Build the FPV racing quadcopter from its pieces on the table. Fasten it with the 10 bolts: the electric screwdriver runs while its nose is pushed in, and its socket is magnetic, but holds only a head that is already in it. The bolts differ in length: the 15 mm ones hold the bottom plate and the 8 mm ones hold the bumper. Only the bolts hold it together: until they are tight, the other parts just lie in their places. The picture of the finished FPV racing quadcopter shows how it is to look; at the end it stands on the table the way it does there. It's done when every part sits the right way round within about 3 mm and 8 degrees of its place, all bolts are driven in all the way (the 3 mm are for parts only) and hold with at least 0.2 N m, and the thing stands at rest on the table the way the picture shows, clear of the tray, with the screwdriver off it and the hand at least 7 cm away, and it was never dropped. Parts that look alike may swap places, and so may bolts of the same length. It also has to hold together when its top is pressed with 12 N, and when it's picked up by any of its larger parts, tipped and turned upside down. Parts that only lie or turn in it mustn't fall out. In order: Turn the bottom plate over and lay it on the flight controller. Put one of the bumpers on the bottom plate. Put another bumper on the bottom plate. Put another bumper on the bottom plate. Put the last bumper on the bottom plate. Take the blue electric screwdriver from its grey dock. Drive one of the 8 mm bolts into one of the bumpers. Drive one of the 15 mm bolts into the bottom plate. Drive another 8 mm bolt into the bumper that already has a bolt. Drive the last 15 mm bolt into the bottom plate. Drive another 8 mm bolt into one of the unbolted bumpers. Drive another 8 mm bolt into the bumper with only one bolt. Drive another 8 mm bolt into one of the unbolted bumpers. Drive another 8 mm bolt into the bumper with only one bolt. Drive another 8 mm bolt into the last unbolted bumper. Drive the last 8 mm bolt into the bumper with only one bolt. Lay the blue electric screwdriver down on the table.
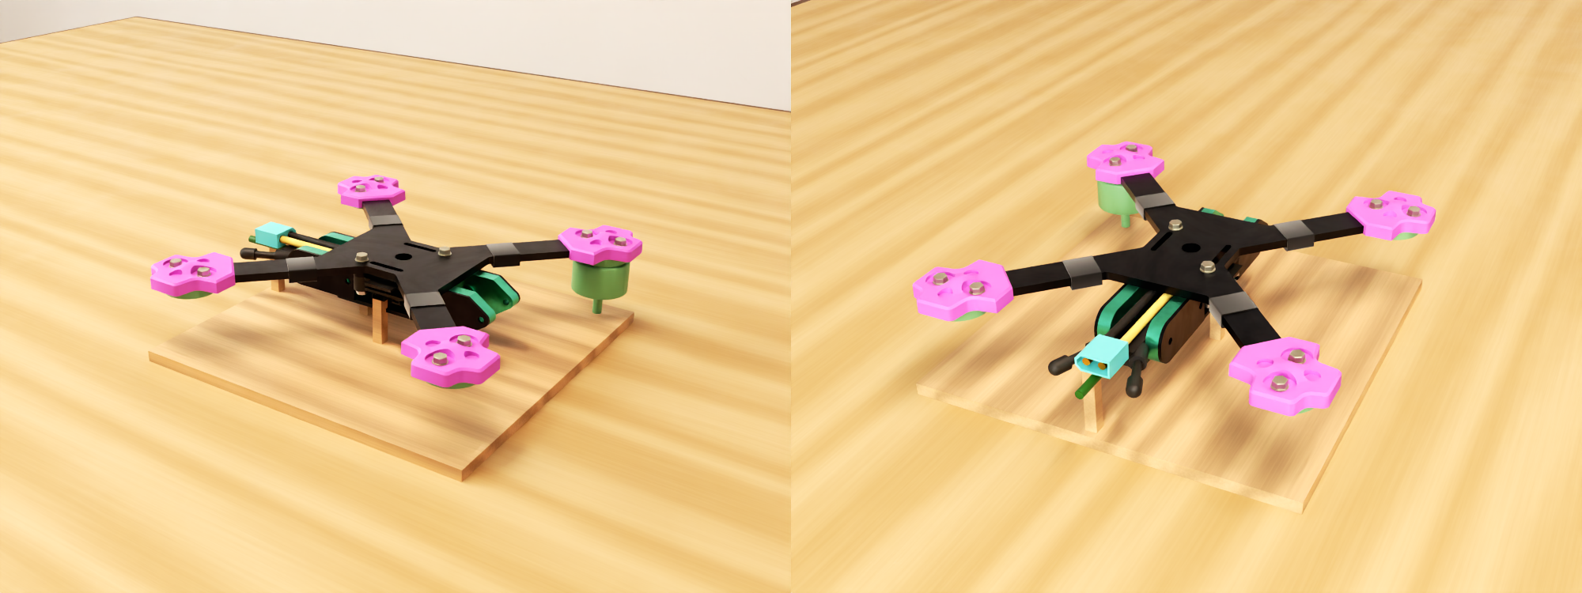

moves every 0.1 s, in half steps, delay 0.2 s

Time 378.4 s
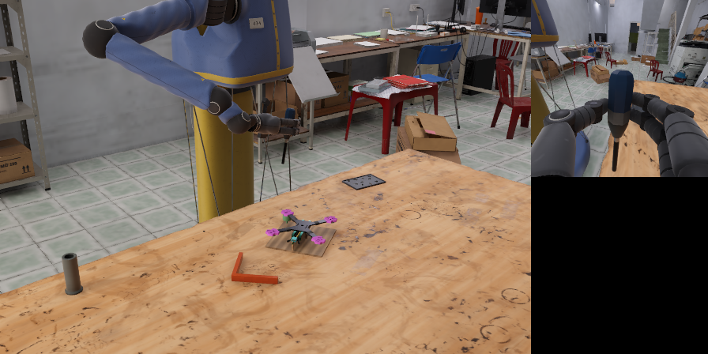C522 R524651742552530580584500445027t500475677i515524677m485524678e378571718

R540506510484452508500
R537506509485454505500
R537508509485454505500
R536508509485454505500
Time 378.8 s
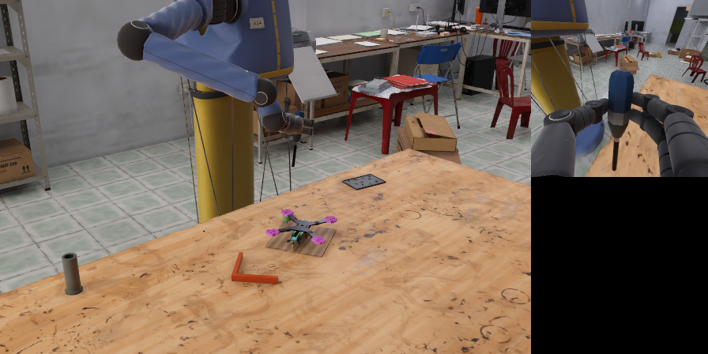C522 R531653744527539588596500471027t500475677i515524677m485524678e409567705

R537506511484454503500
R537506511484456503500
R536506509483456502500
R537506511484456499500e680432513
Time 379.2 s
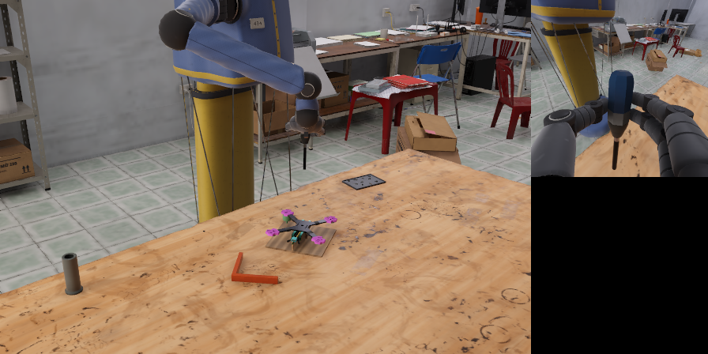C522 R539656745496549587600500505027t500475677i515524677m485524678e443557699

R537508511484454499500
R537508511483454497500
R537512513483452497500
R539508512484450494500i500484495e660446556
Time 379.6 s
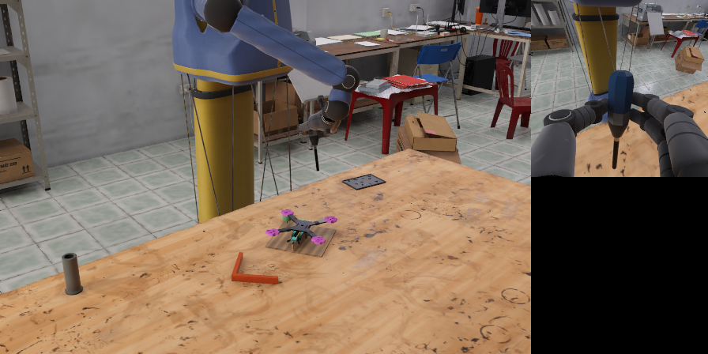C522 R546659746472558576594499535027t500475677i515524677m485524678e476545703

R543510515483448493500
R544512517484444490500
R548512517483438488500e641456581
R553516519483434484500
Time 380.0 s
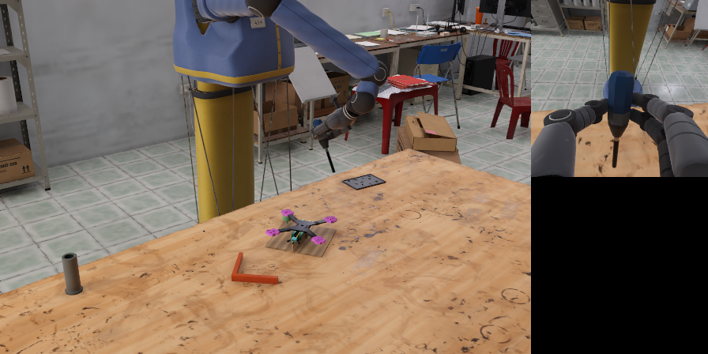C522 R555662748450567555574499568027t500475677i515524677m485524678e506535715

R556518520484428481500e616460584
R553520519487426477500
R553520519491426476500e579462571
R553522517492426475500e556474557
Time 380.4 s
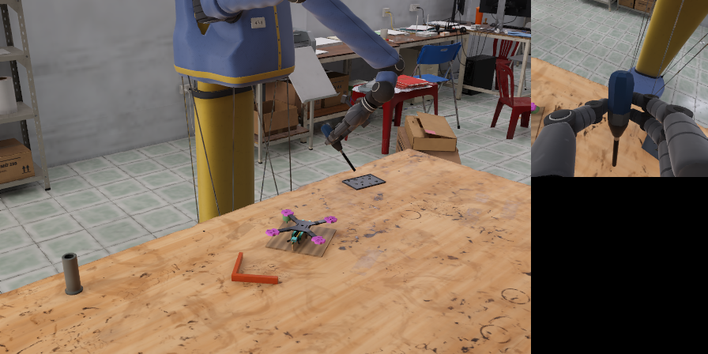C522 R564667750442578524537499593027t500475677i515523677m485524678e529526731

R555520518496426473500i500485495
R553520517500426473500
R552516515503426474500e504498505
R549518514506428475500e485522478
